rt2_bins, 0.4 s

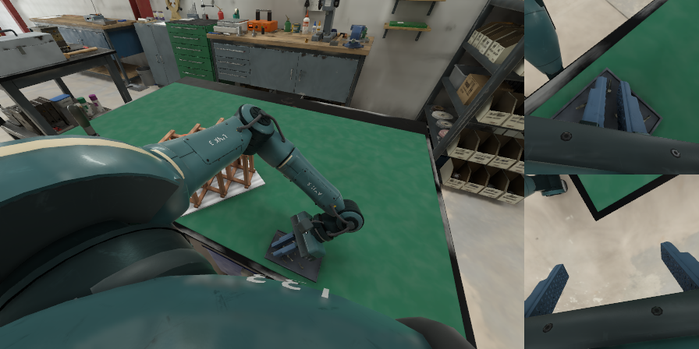R 398 -290 270, 0 0 -100, 100 0 0, 110. L 295 173 26, -57 50 -65, 66 75 0, 14. Base. Head 41 45. Camera 91 53 551, 54 46 -71, 65 -76 0

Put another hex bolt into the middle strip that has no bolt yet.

0 128 128 128 128 128 128 1 127 129 125 128 128 128 222 128 128 128 128 128
